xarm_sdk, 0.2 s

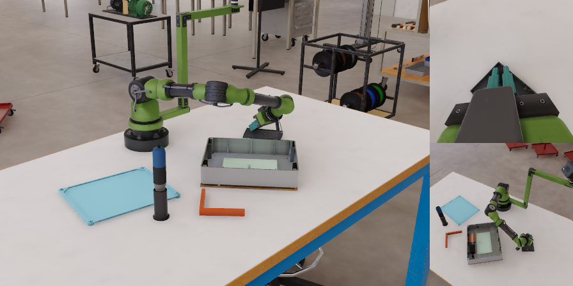R 208 382 21, -76 9 -64, 12 99 0, 11. Camera 1523 -1155 803, -65 65 -39, 71 71 0
arm.set_servo_cartesian([207.8, 382.1, 21.5, 180.0, -49.9, 173.2])
arm.set_gripper_position(99)

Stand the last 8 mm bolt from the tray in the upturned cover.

arm.set_servo_cartesian([209.2, 381.7, 21.4, 180.0, -49.9, 173.2])
